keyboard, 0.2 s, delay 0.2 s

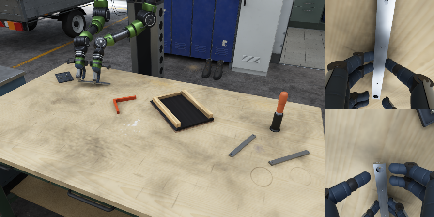R -516 729 1499, -10 99 -9, -4 8 100, 28, tips 0 -23 129, 12 22 130, -12 22 131. L -425 740 1502, -21 98 0, 3 1 -100, 14, tips 0 16 144, 12 -15 145, -12 -15 146. Base. Camera 764, 0 53 85, 100 0 0

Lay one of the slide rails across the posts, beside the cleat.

R> a3 r19 w1 z4 L> r3 x14
